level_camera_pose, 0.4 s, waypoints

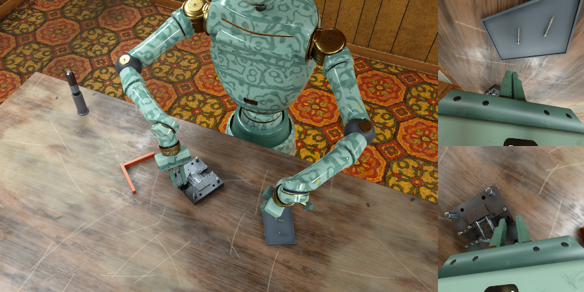R -158 1241 858, 17 91 -38, -91 0 -41, 21. L 127 1211 740, -33 90 29, -46 11 -88, 2. Base. Camera 1279, -1 77 63, 100 2 0
R461810465517591462409500459021 L532803435467590529454511412002 B500500500

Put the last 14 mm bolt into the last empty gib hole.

R461806465517591462409499458011 L520801455428545553442504419000
